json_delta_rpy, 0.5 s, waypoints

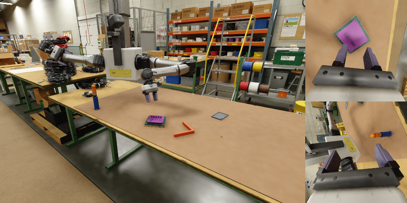R 365 -280 425, -20 84 -50, 44 -38 -82, 92. L 396 386 163, 23 28 -93, 78 -62 1, 46. Base. Camera 1393 707 537, -89 -29 -35, -30 96 -2

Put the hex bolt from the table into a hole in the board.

{"right": {"position": {"x": 0.1, "y": 0.4, "z": 0.1}}, "left": {"position": {"x": 24.2, "y": 122.5, "z": -20.4}, "rotation": {"roll": 7.2, "pitch": -6.2, "yaw": -4.4}, "grip": 0.52}}
